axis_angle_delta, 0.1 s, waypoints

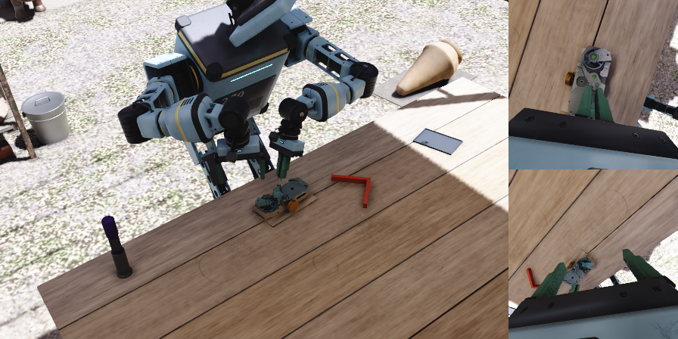R 556 -302 267, -1 0 -100, -51 -86 0, 104. L 455 -99 109, 16 -39 -91, -99 -10 -13, 8. Base. Camera 1668 -924 1288, -68 40 -62, 57 82 -8

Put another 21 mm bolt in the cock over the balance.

right position: 0.0 0.1 0.0; rotation: 0.96 -0.29 0.03 0.5
left position: -0.3 -7.1 -0.2; rotation: -0.81 0.50 0.30 9.2; gripper: 0.0
base: 0.0 0.0 0.0
